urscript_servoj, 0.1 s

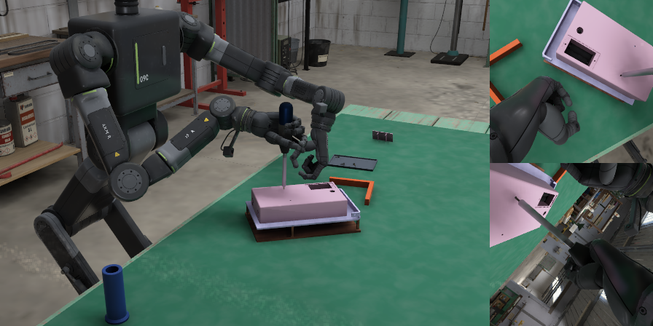R joints 28 8 -51 111 -32 -67 -42, 527 -24 224, 86 -50 -12, 48 86 -16, 0, tips 16 49 122, 23 58 124, 6 52 124, -10 38 75, -22 36 73. L joints 53 36 -57 82 81 -83 48, 448 138 83, -65 -42 -63, -72 9 69, 2, tips 18 -35 106, 18 -60 108, 7 -43 74, -10 -40 66, -21 -39 59. Torso joints 311. Base. Camera 1086 -1271 719, -46 81 -37, 87 49 -1
servoj([0.4941, 0.1379, -0.8924, 1.9423, -0.5545, -1.1649, -0.7398]) # right
rq_move(255) # right
set_thumb([0.016, 0.049, 0.122]) # right
set_index([0.023, 0.058, 0.124]) # right
set_middle([0.006, 0.052, 0.124]) # right
set_ring([-0.010, 0.038, 0.075]) # right
set_little([-0.022, 0.036, 0.073]) # right
servoj([0.9335, 0.6368, -0.9989, 1.4237, 1.4175, -1.4550, 0.8301]) # left
rq_move(250) # left
set_thumb([0.018, -0.035, 0.106]) # left
set_index([0.018, -0.060, 0.108]) # left
set_middle([0.007, -0.043, 0.074]) # left
set_ring([-0.010, -0.040, 0.066]) # left
set_little([-0.021, -0.039, 0.059]) # left
set_torso([0.311])
set_base([0.000, 0.000, 0.0000])

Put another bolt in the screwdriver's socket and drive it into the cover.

servoj([0.4956, 0.1417, -0.8879, 1.9479, -0.5442, -1.1684, -0.7445]) # right
rq_move(254) # right
set_thumb([0.016, 0.057, 0.118]) # right
set_index([0.022, 0.054, 0.123]) # right
set_middle([0.005, 0.047, 0.122]) # right
set_ring([-0.010, 0.040, 0.066]) # right
set_little([-0.021, 0.039, 0.060]) # right
rq_move(249) # left
set_thumb([0.018, -0.034, 0.107]) # left
set_base([0.000, 0.000, 0.0002])
